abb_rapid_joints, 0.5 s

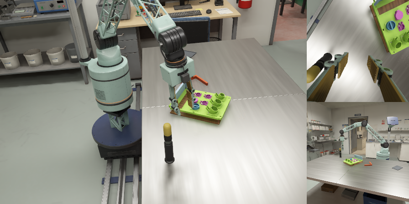R joints 119 44 72 9 66 -6, -376 -827 978, 14 -5 -99, 88 -45 15, 62. Torso joints 6. Base. Camera -1257 -1310 1708, 66 49 -57, 55 -83 -9
MoveAbsJ [119.2,43.7,71.6,9.0,66.2,-5.7], vmax, fine, tool0;
g_MoveTo 61.5;
Set_torso [6.4];
Set_base [0.0,0.0,0.0];

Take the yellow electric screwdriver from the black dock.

MoveAbsJ [120.3,44.4,66.9,6.3,69.6,15.8], vmax, fine, tool0;
Set_base [-0.2,-0.1,0.0];
